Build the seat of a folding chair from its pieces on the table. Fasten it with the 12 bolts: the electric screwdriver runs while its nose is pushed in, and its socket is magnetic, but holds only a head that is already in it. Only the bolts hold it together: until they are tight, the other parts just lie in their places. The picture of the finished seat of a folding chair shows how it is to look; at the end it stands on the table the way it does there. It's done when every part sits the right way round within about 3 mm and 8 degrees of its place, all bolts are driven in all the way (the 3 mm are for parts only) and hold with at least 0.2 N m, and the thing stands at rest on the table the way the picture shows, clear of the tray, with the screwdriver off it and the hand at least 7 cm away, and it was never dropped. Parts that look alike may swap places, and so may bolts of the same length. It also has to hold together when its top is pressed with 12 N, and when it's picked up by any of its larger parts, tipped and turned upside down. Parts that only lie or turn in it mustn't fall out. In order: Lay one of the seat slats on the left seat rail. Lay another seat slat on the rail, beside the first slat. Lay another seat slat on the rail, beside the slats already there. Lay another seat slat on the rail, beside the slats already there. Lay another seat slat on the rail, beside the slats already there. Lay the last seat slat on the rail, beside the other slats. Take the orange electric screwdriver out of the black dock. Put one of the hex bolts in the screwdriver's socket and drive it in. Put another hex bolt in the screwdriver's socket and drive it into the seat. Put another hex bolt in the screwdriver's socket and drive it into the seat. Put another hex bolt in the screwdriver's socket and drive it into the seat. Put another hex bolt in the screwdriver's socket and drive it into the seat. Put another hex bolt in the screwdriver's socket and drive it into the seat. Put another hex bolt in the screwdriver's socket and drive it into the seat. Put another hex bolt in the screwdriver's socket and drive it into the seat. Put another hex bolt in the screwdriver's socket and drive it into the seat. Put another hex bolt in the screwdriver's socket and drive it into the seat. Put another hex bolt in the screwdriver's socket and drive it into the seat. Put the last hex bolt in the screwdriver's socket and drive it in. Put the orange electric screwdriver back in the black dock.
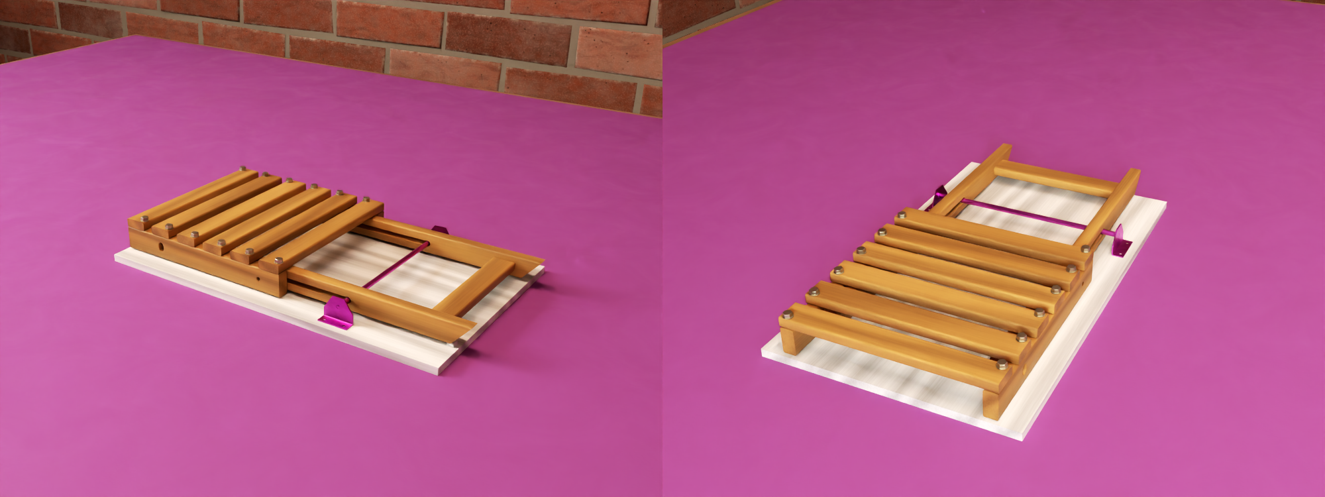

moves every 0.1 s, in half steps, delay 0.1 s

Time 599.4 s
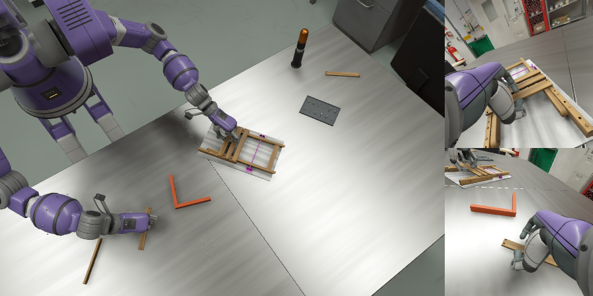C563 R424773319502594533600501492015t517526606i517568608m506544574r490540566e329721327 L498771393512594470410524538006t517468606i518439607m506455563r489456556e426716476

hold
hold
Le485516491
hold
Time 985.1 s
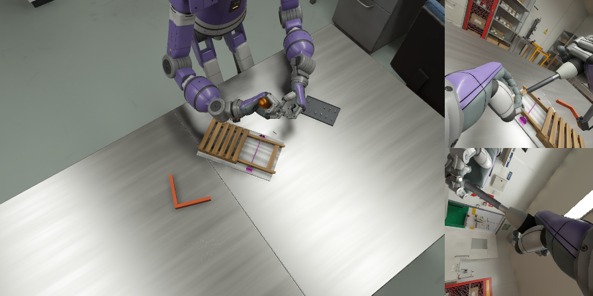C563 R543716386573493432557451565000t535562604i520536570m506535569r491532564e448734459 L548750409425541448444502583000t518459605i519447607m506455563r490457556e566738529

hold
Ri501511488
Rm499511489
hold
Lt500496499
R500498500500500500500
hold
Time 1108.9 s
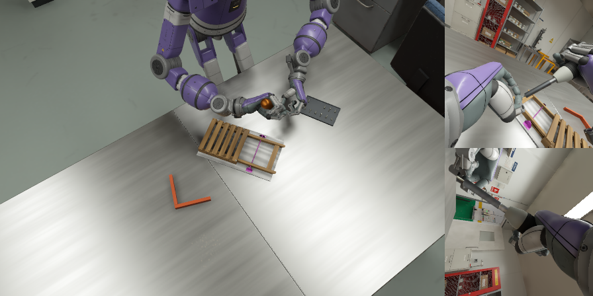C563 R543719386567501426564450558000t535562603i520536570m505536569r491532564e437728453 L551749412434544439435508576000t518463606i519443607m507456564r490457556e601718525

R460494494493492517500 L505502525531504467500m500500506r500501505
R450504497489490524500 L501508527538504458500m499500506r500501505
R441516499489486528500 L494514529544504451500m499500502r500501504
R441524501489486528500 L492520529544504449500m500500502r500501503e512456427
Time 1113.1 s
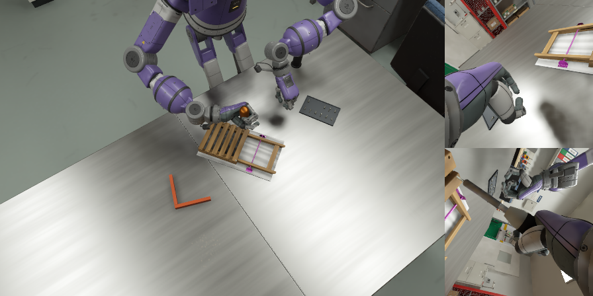C563 R525733388575511435566491574000t535562603i520536570m506535569r491532564e418713448 L553761429499600500445499583002t518466606i518440607m506456574r490460566e602702492

R510494530478500510500
R511494527482500509500m499510488
R507498518491500506500
R502500509
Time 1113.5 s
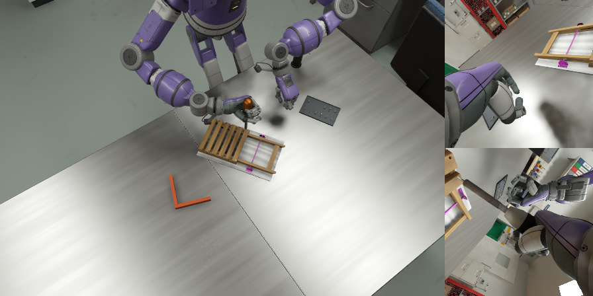C563 R527732394574505433567505574000t535562603i520536570m505535569r491532564e416712449 L553761429499600500445499583002t518466606i518440607m506456574r490460566e602702492

hold
R498500500m500510488
R498502500i501509486
R500502500
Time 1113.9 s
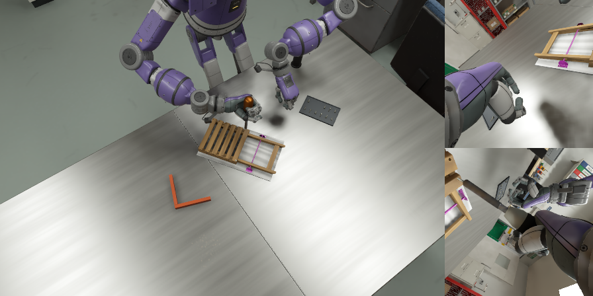C563 R527733394574505433566506575000t535562603i520536570m505536569r491532564e416712449 L553761429499600500445499583002t518466606i518440607m506456574r490460566e602702492

R500502500
R500502500r499512489
hold
hold
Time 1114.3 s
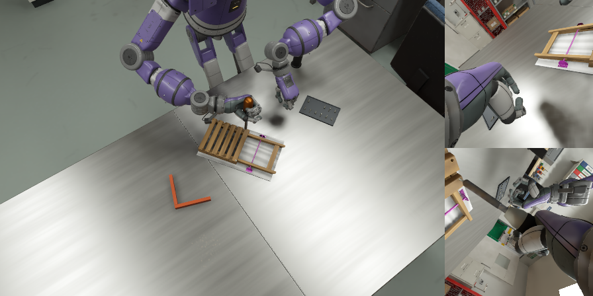C563 R527733394574505433566506575000t535562603i520536570m505535569r491532564e417712449 L553761429499600500445499583002t518466606i518440607m506456574r490460566e602702492

hold
hold
Re496488489
Rr499512490
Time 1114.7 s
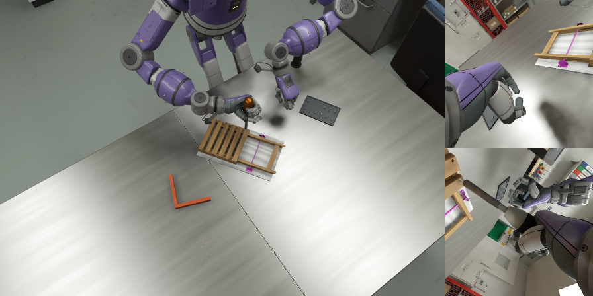C563 R527733394574505433566506575000t535562603i520536570m505535569r491532564e416712449 L553761429499600500445499583002t518466606i518440607m506456574r490460566e602702492

hold
Rm500510488
hold
hold
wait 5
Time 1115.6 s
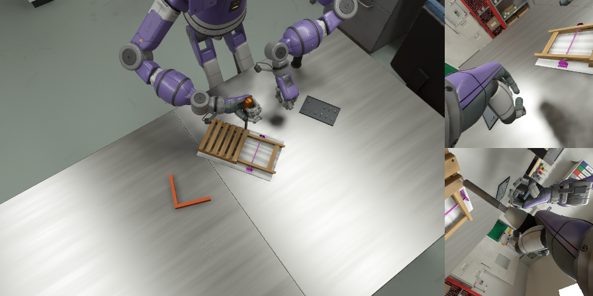C563 R527733394574505433566506575000t535562603i520536570m505535569r491532564e416711448 L553761429499600500445499583002t518466606i518440607m506456574r490460566e602702492

Ri502510487m501510488
hold
hold
Rm500510488
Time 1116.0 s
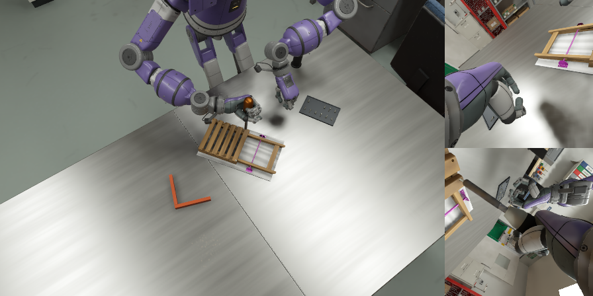C563 R527733394574505433566506575000t535562603i520536570m506535569r491532564e416711448 L553761429499600500445499583002t518466606i518440607m506456574r490460566e602702492

hold
hold
hold
hold
hold
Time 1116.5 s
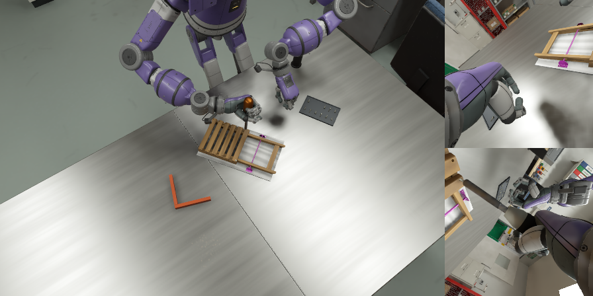C563 R527733394574505433566506575000t535562603i520536570m505535569r491532564e416711448 L553761429499600500445499583002t518466606i518440607m506456574r490460566e602702492

Rm499510488
hold
Ri501510487
hold
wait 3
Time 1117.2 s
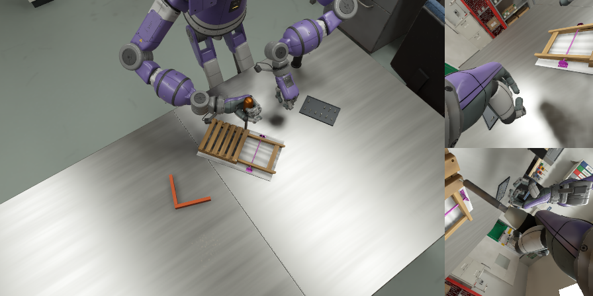C563 R527733394574505433566506575000t535562603i520536570m505535569r491532564e416711448 L553761429499600500445499583002t518466606i518440607m506456574r490460566e602702492

Rm500510488
hold
hold
hold
Rr498512490
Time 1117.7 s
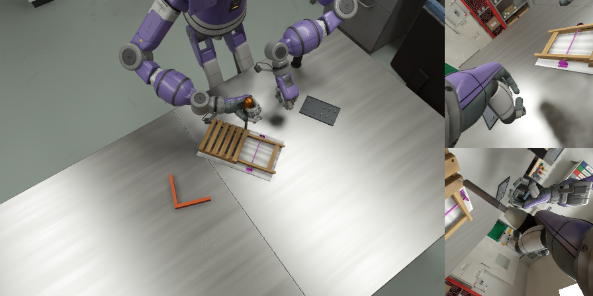C563 R527733394574505433566506575000t535562603i520536570m505536569r490532564e416711448 L553761429499600500445499583002t518466606i518440607m506456574r490460566e602702492

hold
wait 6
R500504500500500500500
R500508500500500498500
R500510500
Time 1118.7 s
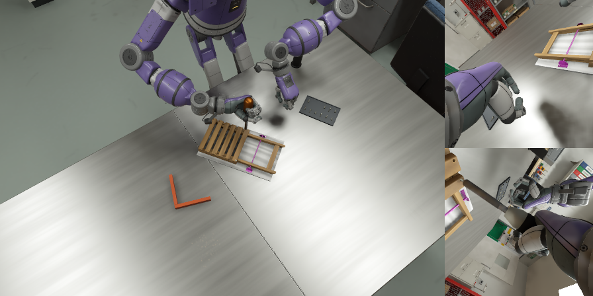C563 R527734394574504433566506575000t535562603i520536570m505536569r490532564e417712449 L553761429499600500445499583002t518466606i518440607m506456574r490460566e602702492

R500512500500500500500t499503498r499512490
Rt499504498
R500506502
Rt499504498
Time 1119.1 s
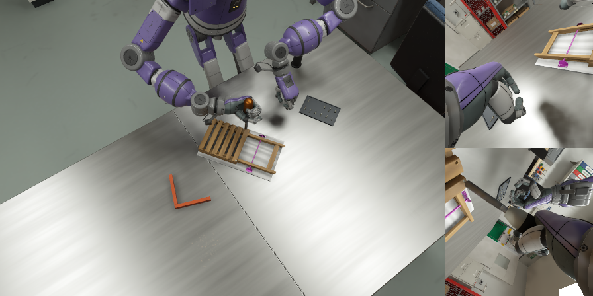C563 R527734394575505434566506575000t535563603i520536570m505536569r491532564e417712449 L553761429499600500445499583002t518466606i518440607m506456574r490460566e602702492

hold
R500506500t500503498m501510488r500512490
R500508500
hold
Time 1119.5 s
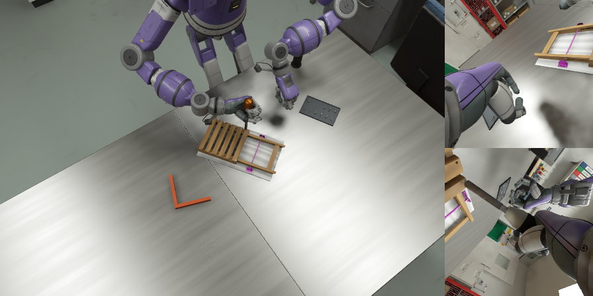C563 R527735394575505434566506575000t535563603i520537570m506536569r491532564e417712449 L553761429499600500445499583002t518466606i518440607m506456574r490460566e602702492

R500506502
Rt499504498r499512490
R500506502
R500508502m500510488
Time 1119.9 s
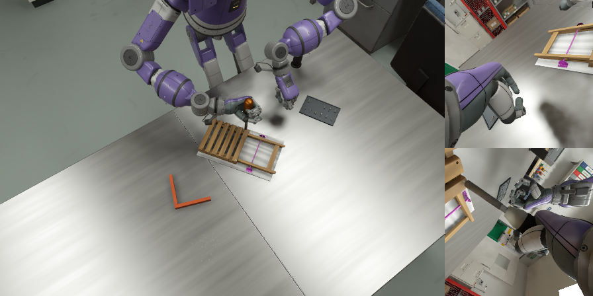C563 R527735394575505434566506575000t535563603i520537570m506536569r491532564e417712449 L553761429499600500445499583002t518466606i518440607m506456574r490460566e602702492

Rt499503498i501509486
hold
hold
Rr498512490
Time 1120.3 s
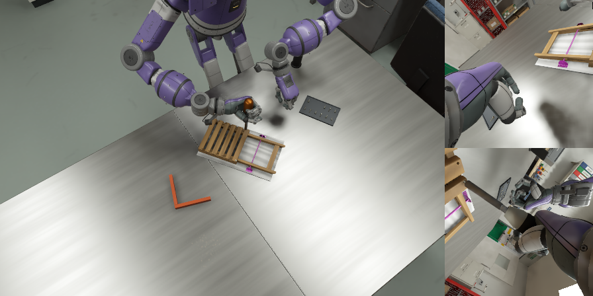C563 R527735394575505434566506575000t535563603i520537570m506536569r491532564e417712449 L553761429499600500445499583002t518466606i518440607m506456574r490460566e602702492

R500508502t499504498
Rm499509488
Rt499505498
Rt498505497i502509486
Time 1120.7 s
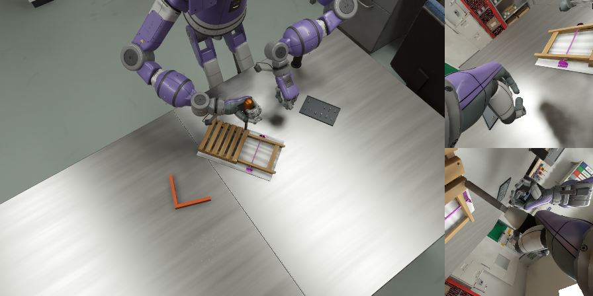C563 R527735394575505434566506575000t535563603i520537570m505536569r491532564e417712449 L553761429499600500445499583002t518466606i518440607m506456574r490460566e602702492

Rt498506497
hold
R500508502t499503498
Rt500502498m500509487r499512489
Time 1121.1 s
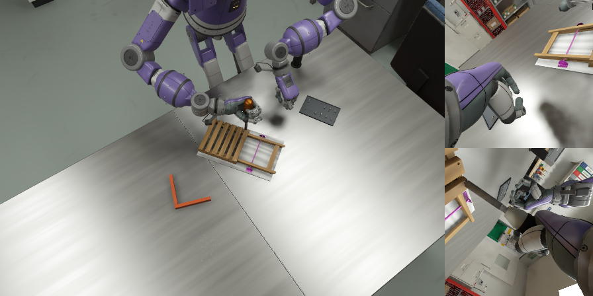C563 R527735394575505434566506575000t535563603i520537570m505536569r491532564e417712449 L553761429499600500445499583002t518466606i518440607m506456574r490460566e602702492

hold
hold
Rm501510488
R500508500
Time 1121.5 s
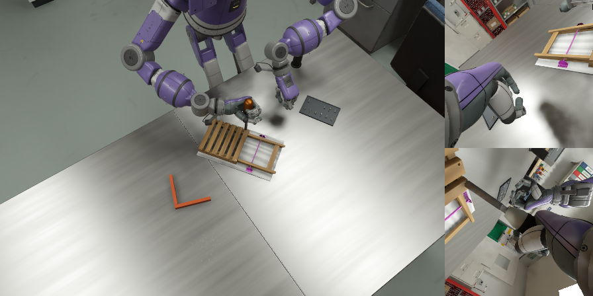C563 R527735394575505434566506575000t535563603i520536570m506535569r491532564e417712449 L553761429499600500445499583002t518466606i518440607m506456574r490460566e602702492

hold
hold
hold
Rr500512490
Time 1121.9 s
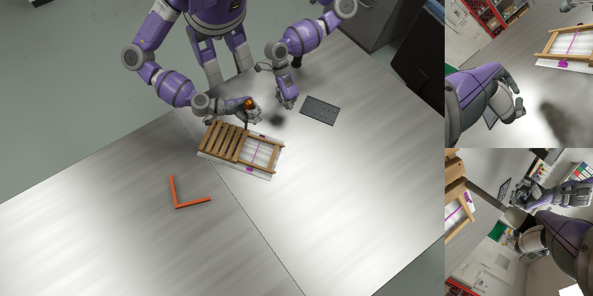C563 R527735394575505434566506575000t535563603i520536570m506535569r491532564e417713449 L553761429499600500445499583002t518466606i518440607m506456574r490460566e602702492

R500508502
hold
hold
Rm500510488r499512490
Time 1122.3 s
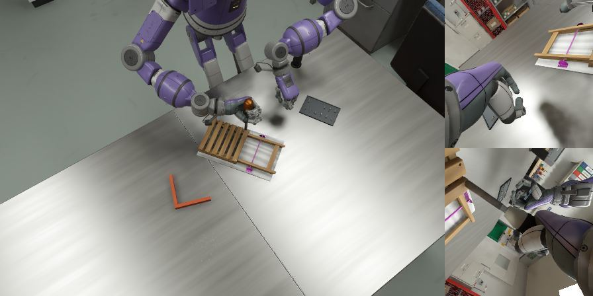C563 R527736394575505434566506575000t535563603i520536570m506536569r491532564e417713449 L553761429499600500445499583002t518466606i518440607m506456574r490460566e602702492

hold
hold
R500508502
hold
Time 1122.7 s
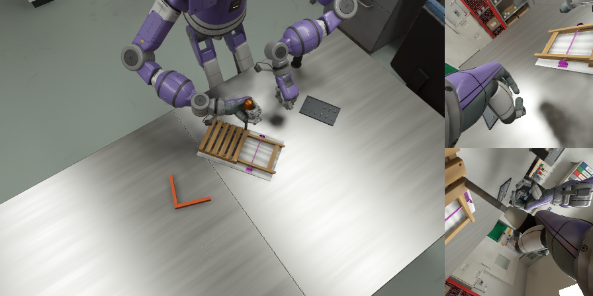C563 R527736394575505434566506575000t535563603i520536570m506536569r491532564e417713449 L553761429499600500445499583002t518466606i518440607m506456574r490460566e602702492

Rm499510488
Rr498512490
R500508502
Ri501509487
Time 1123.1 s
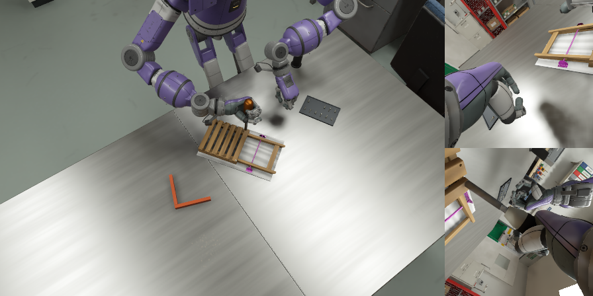C563 R527736394575505434566506575000t535563603i520536570m505536569r491532564e417713449 L553761429499600500445499583002t518466606i518440607m506456574r490460566e602702492

hold
hold
Rm500509487
Rt499504498r499511489
